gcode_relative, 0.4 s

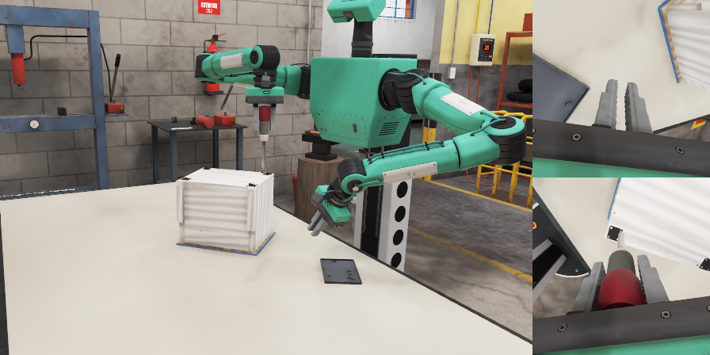R 478 8 354, 0 1 -100, 91 -42 0, 36. L 501 277 104, 8 -55 -83, -9 -84 54, 10. Base. Camera 1371 1210 559, -58 -78 -24, -80 60 2

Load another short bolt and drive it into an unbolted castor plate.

T1 G91 G1 X0.0 Y0.0 Z0.0 A0.0 B0.0 C0.0 S26.7
T2 G91 G1 X18.2 Y56.4 Z-32.7 A19.9 B-14.7 C-23.7 S9.8
